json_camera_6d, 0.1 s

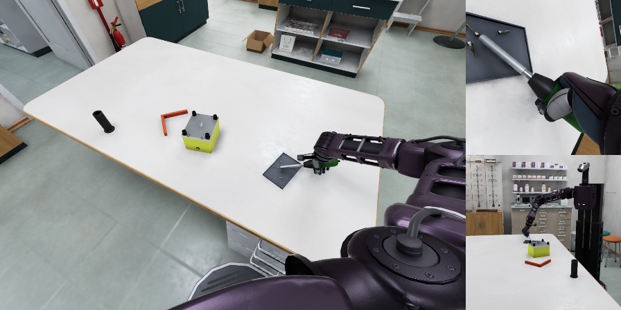R 325 65 733, 21 84 51, 20 -55 81, 0, tips 13 36 100, 18 39 104, 5 28 99, -10 38 102, -24 40 91. Base. Head -18 54. Camera 1421, 0 -59 -81
{"arm": {"position": [0.325, 0.065, 0.733], "rotation": [-0.956, 0.067, 0.284, 0.203, -0.546, 0.813], "gripper": 0.000, "thumb": [0.013, 0.036, 0.100], "index": [0.018, 0.039, 0.104], "middle": [0.005, 0.028, 0.099], "ring": [-0.010, 0.038, 0.102], "little": [-0.024, 0.040, 0.091]}, "base": [0.000, 0.000, 0.000], "head": [-0.316, 0.941]}

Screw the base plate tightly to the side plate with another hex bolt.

{"arm": {"position": [0.324, 0.067, 0.736], "rotation": [-0.957, 0.066, 0.284, 0.203, -0.548, 0.812], "gripper": 0.000, "thumb": [0.017, 0.061, 0.087], "index": [0.014, 0.010, 0.082], "middle": [0.005, 0.026, 0.097], "ring": [-0.010, 0.039, 0.102], "little": [-0.024, 0.038, 0.090]}, "base": [0.000, 0.000, 0.000], "head": [-0.315, 0.941]}
